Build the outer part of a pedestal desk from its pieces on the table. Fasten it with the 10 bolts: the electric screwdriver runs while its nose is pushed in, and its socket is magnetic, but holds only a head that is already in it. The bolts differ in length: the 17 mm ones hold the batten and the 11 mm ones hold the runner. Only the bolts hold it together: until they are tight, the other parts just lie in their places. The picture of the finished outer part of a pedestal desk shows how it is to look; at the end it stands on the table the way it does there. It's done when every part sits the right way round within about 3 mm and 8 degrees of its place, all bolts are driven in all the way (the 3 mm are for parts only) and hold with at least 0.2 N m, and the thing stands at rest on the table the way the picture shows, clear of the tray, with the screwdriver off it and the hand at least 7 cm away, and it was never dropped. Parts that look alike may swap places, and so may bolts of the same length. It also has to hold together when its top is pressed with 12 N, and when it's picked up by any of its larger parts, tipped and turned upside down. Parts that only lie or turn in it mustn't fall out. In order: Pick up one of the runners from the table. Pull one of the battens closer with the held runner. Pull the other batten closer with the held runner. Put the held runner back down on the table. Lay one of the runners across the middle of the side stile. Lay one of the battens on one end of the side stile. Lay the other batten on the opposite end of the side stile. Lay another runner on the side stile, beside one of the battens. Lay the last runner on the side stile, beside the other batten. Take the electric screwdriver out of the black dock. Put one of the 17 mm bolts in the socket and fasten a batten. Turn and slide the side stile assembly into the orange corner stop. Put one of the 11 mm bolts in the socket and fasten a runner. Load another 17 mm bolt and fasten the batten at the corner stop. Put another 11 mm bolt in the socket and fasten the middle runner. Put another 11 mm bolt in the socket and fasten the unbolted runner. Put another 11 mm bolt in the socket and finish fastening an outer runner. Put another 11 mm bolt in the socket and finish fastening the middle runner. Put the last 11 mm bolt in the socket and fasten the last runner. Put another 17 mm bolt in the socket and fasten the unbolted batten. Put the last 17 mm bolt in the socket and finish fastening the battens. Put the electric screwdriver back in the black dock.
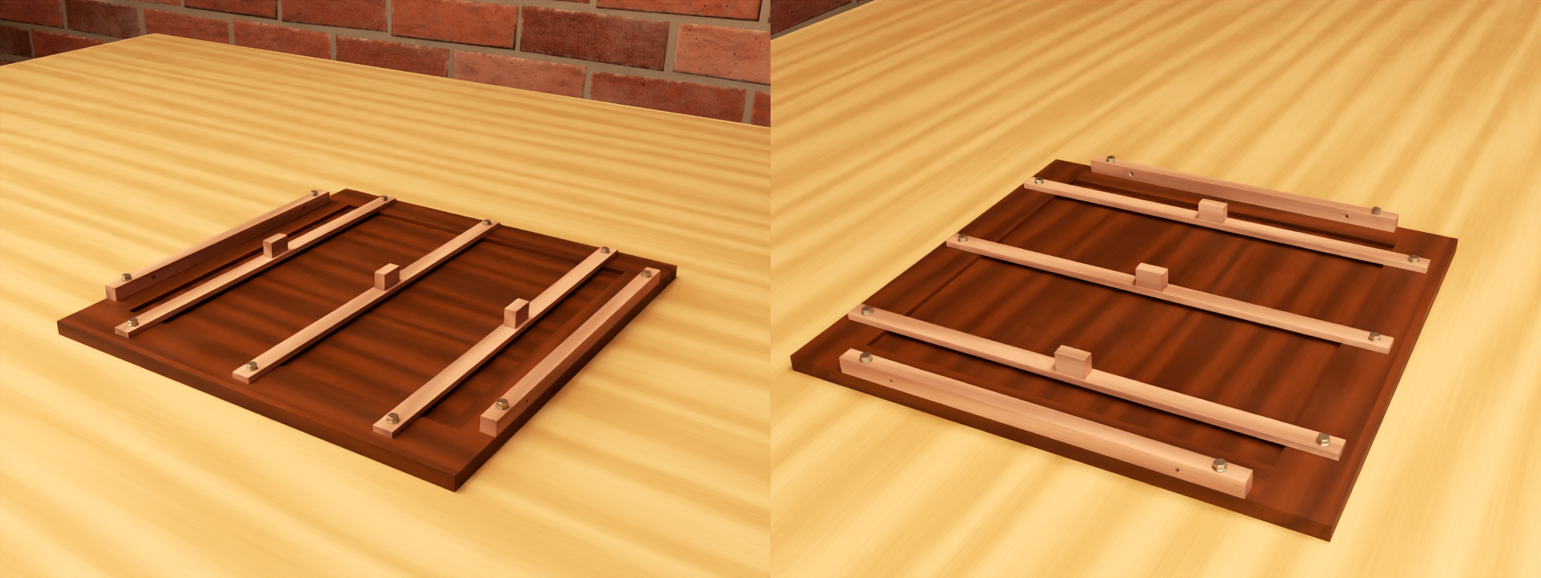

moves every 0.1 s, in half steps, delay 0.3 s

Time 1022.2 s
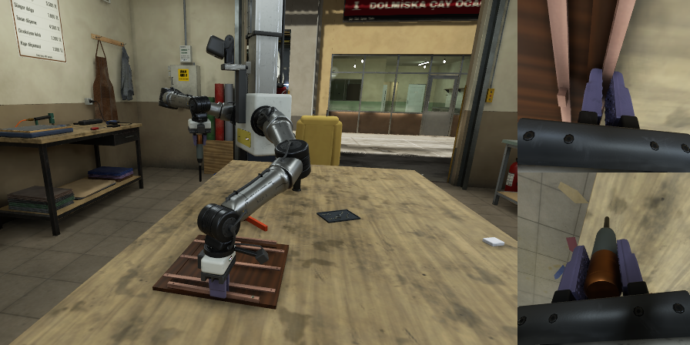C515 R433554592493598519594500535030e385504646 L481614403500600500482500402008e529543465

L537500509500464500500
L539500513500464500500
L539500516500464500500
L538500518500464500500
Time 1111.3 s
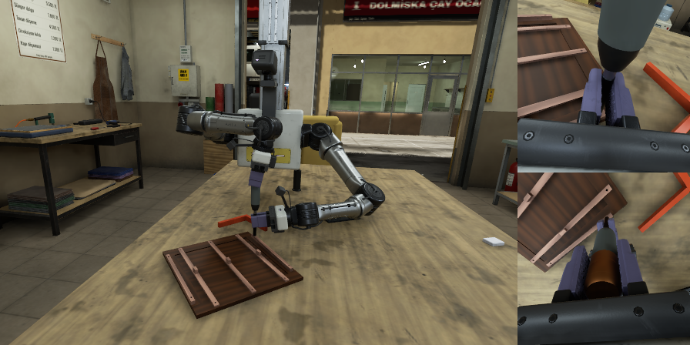C515 R498567477479598500499500600030e439522522 L496598476401514498498500600009e609594524

hold
hold
hold
L500500500
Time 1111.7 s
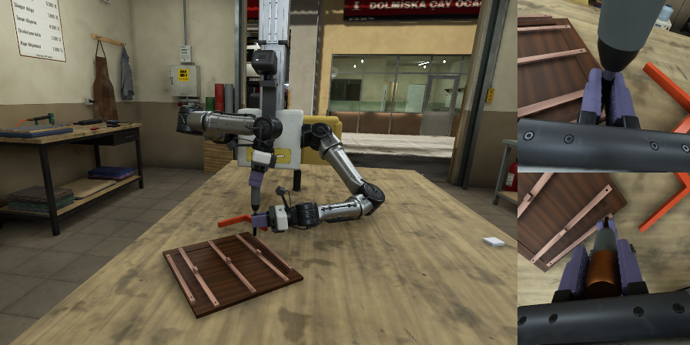C515 R498567477479598500499500600030e439522522 L496598477401514499499500600009e609594524

hold
hold
hold
hold
hold
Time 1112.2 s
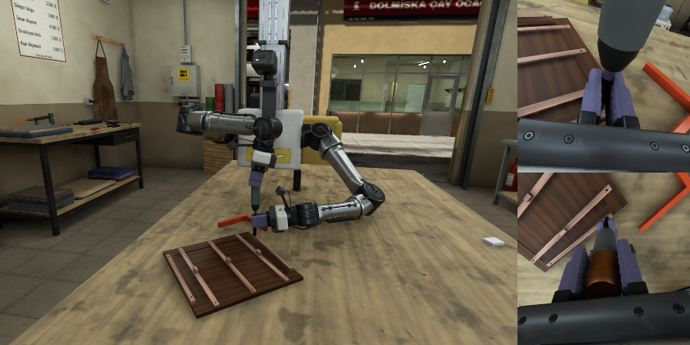C515 R498567477479598500499500600030e439522522 L496598477401514499499500600009e609594524

hold
hold
hold
hold
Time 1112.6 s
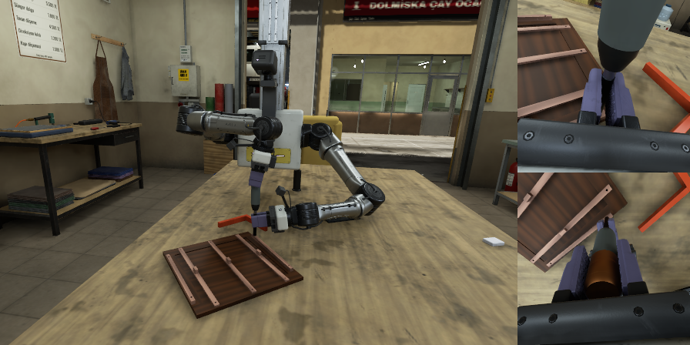C515 R498567477480598500499500600030e439522522 L496598477401514499499500600009e609594524

hold
hold
hold
hold
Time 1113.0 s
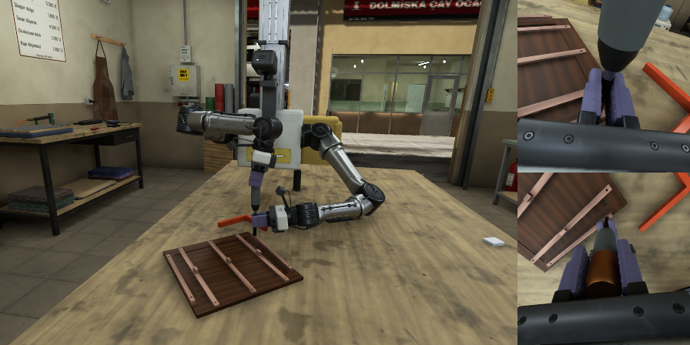C515 R498567477480598500499500600030e439522522 L496598477401514499499500600009e609594524

hold
hold
hold
hold
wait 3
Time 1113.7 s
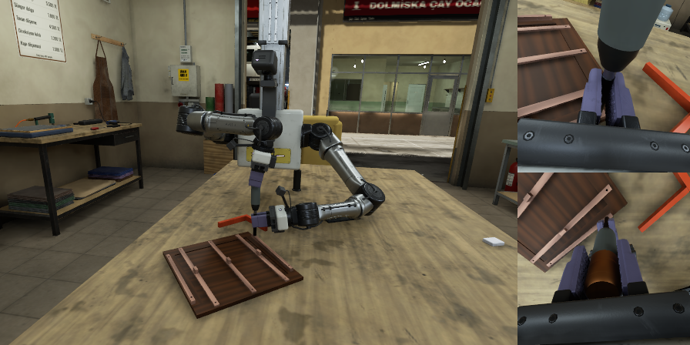C515 R498567477479598500499500600030e439522522 L496598477401514499499500600009e609594524

R500502500500506500500
R500502500500518500500
R500502500500532500500
R501502501500546500500
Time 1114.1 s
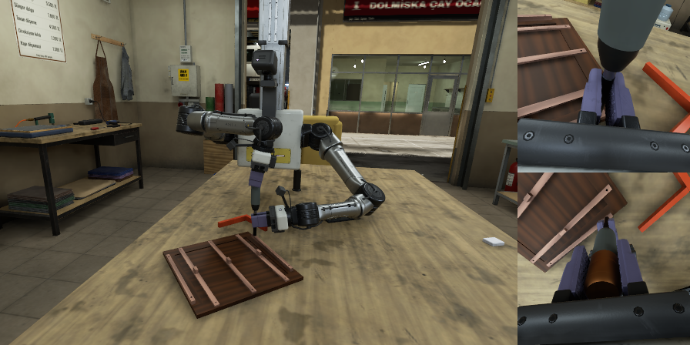C515 R498567477480598500500500600030e439522522 L496598477401514499499500600009e609594524

R501502501499562499500e507498498
R501500501499580499500
R501500501497590500500
R503500503497592500500e500500500
